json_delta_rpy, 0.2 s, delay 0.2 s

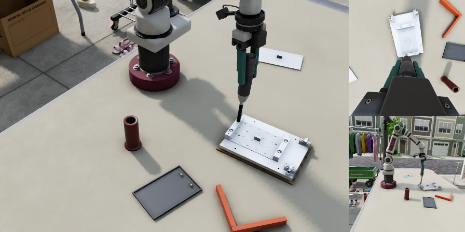R 356 -37 198, 13 -3 -99, -17 -98 1, 33. Camera 716 -785 821, -45 57 -69, 77 63 1

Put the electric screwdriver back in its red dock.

{"arm": {"position": {"x": 0.4, "y": -0.6, "z": 17.3}, "grip": 0.00}}
